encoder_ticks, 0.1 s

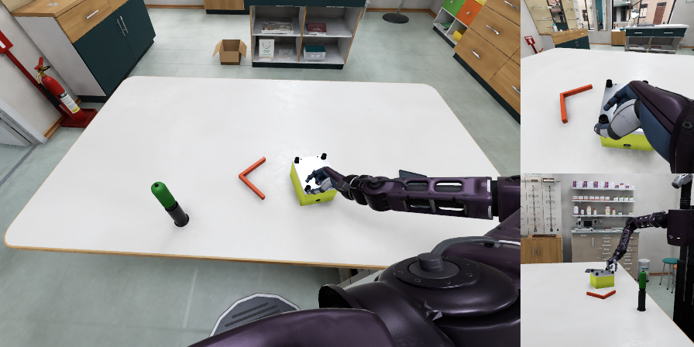R joints 30 85 -76 115 -30 -15 158, 405 -275 874, 23 63 -74, 94 -34 0, 15, tips 13 20 104, 13 59 106, 5 35 61, -8 34 54, -18 33 49. Torso joints 705. Base. Head -18 54. Camera 120 -26 1416, 56 -18 -81, -31 -95 0
2391,3013,1179,3361,1711,1882,3851,15,13,20,104,13,59,106,5,35,61,-8,34,54,-18,33,49,705,0,0,2048,1842,2662

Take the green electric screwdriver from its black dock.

2407,3034,1177,3379,1752,1888,3820,15,13,19,104,13,60,106,5,36,62,-8,34,55,-17,32,49,705,0,0,2048,1842,2662
